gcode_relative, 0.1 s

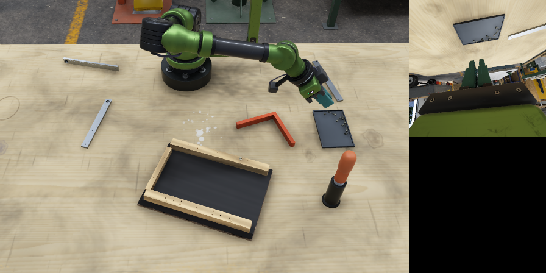R 270 393 145, -5 65 -76, -100 -7 0, 9. Camera 1101 52 983, -64 1 -77, 1 100 0

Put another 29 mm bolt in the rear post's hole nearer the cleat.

G91 G1 X-8.0 Y11.7 Z-18.1 A-0.1 B0.1 C5.4 S9.6
